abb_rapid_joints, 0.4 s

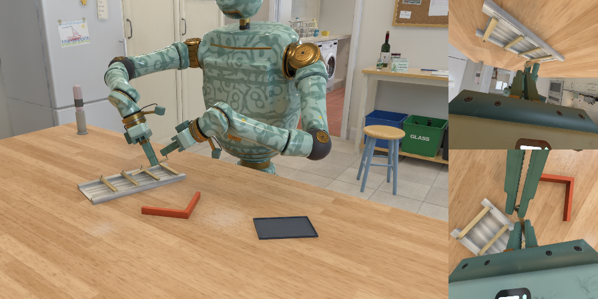R joints 94 23 -93 79 126 -79 121, 547 -28 855, -11 41 -91, 75 63 19, 8. L joints 52 29 -48 106 90 -68 -6, 520 -2 887, 21 -80 -56, 97 25 1, 6. Torso joints 247. Base. Camera 1318 786 1286, -77 -55 -33, -59 81 1
T_ROB_R: MoveAbsJ [93.8,22.8,-92.6,79.0,126.5,-79.2,121.4], vmax, fine, tool0;
T_ROB_R: g_MoveTo 8.3;
T_ROB_L: MoveAbsJ [52.2,29.0,-47.5,106.1,90.2,-67.8,-6.2], vmax, fine, tool0;
T_ROB_L: g_MoveTo 6.2;
Set_torso [247.4];
Set_base [0.0,0.0,0.0];

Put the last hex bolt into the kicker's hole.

T_ROB_R: g_MoveTo 0.5;
T_ROB_L: MoveAbsJ [52.3,28.8,-47.5,105.2,90.7,-67.8,-7.1], vmax, fine, tool0;
T_ROB_L: g_MoveTo 0.2;
